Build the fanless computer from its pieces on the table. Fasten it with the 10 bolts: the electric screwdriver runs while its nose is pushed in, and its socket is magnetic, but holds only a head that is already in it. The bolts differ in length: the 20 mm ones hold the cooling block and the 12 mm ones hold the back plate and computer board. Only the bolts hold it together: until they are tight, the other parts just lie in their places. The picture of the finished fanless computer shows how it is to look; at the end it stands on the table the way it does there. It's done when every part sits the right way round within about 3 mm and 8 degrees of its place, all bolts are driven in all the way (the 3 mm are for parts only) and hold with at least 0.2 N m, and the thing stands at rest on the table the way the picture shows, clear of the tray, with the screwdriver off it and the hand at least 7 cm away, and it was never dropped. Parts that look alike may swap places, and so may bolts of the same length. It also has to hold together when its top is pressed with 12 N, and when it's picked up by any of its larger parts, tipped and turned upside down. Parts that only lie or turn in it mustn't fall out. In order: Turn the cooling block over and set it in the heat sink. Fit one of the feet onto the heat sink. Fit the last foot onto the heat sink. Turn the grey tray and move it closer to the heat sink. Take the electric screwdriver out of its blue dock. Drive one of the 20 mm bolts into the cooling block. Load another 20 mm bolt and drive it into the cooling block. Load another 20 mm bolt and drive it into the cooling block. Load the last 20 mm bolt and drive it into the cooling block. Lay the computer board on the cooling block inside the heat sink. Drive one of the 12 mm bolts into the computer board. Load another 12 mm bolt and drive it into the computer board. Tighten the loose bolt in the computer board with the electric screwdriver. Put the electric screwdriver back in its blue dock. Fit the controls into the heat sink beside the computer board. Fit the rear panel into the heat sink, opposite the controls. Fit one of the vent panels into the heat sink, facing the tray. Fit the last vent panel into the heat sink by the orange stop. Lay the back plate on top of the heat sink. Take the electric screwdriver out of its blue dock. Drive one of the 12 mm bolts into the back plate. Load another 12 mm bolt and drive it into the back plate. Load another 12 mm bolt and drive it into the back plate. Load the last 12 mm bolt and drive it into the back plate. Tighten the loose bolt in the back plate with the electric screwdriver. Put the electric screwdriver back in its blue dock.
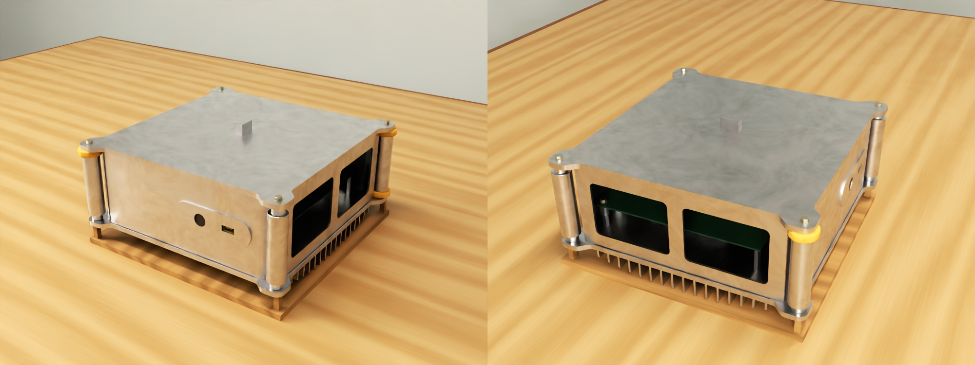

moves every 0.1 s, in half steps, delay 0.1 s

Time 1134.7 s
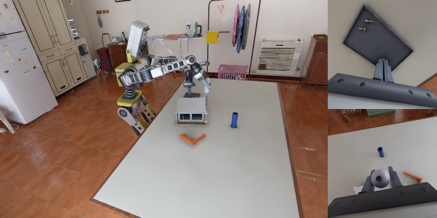C531 R566639541555582483472499404035e466608537 L546718673500600500400500492002e509649733

hold
hold
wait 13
R495496509 L498492500
R488492525 L498472496496500502500
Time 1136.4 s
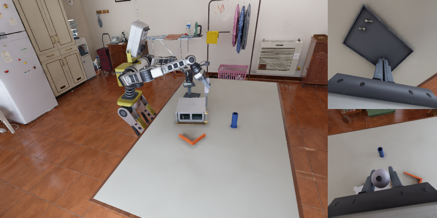C531 R566639541555582483472499404035e466608537 L545718673500600500400500492002e509649733

R480486546 L494458480480504506500
R472480571502498500500 L486464453455512512500
R466476588502496500500 L480474436435518516500
R462474592500496500500e493468511 L479478430425518515500
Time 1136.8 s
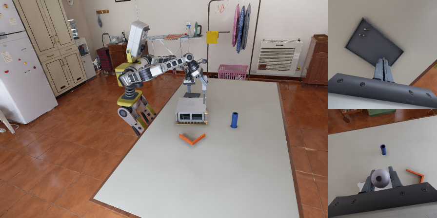C531 R562637551555582484472500404035e464605536 L544711668494599484400494497002e507648736

R460476592 L479476428423516513500
R460482592500498502500 L481476427423514511500
R463490594500496502500 L481474429423514509500
R465498594500496500500 L482472431422512507500
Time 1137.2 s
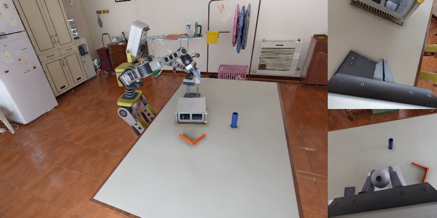C531 R553633571556582485474500403035e464599539 L539706652480575436402487515002e502654740

R467506594500496500500 L482472433422508505500
R469512593 L484472435424506505500
R467518595500496500500 L484474433438504504500
R465524596 L482482431462502502500
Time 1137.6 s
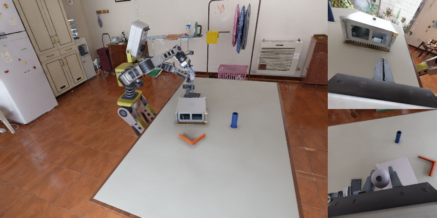C531 R546634591556582486476500403035e467595545 L536700638472527408404495528002e498669734

R462528592500496500500 L480490438482502500500
R464530592e523486548 L486496455494500501500
R469536581 L491498473
R478544562500498500500
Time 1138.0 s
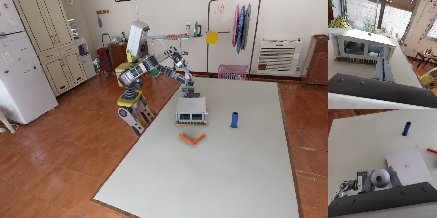C531 R538640611556582487479499402035e472593555 L532697625471509405404500529002e497677726

R485548538
R493542515
R498530502
R500514500
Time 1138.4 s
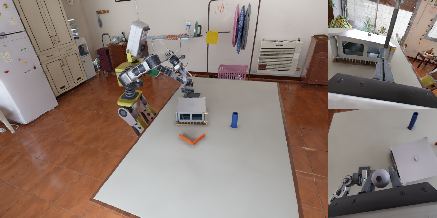C531 R535650620556582488480499402035e476595561 L532697624471510405404500529002e497677726

R500502500
hold
hold
hold
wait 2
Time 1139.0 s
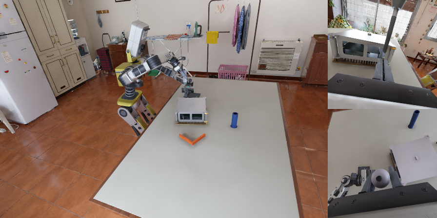C531 R535651620556582488480499402035e477596561 L532697624471510405404500529002e497677726

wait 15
R500498502
R501498506
R503498510
R503500516
R504502518
